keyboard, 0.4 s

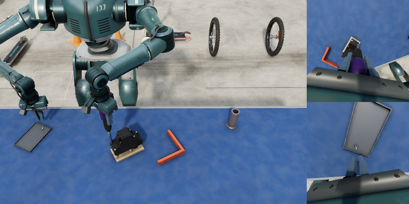R -543 984 850, 0 100 -1, -99 0 -14, 9. L -190 804 687, 1 100 0, -76 1 65, 35. Base. Camera 1035, -1 72 69, 100 1 0

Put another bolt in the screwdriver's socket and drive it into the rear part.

L> f2 x35
